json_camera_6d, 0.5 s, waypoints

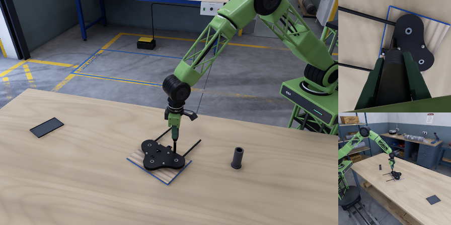R 26 102 1199, -1 81 58, -15 58 -80, 30. Base. Camera 923, 0 -81 -59
{"arm": {"position": [0.026, 0.102, 1.199], "rotation": [0.989, 0.097, -0.114, -0.149, 0.575, -0.804], "gripper": 0.030}, "base": [0.000, 0.000, 0.000]}

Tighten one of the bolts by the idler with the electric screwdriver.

{"arm": {"position": [0.026, 0.107, 1.204], "rotation": [0.989, 0.088, -0.120, -0.149, 0.575, -0.804], "gripper": 0.015}, "base": [0.000, 0.000, 0.000]}
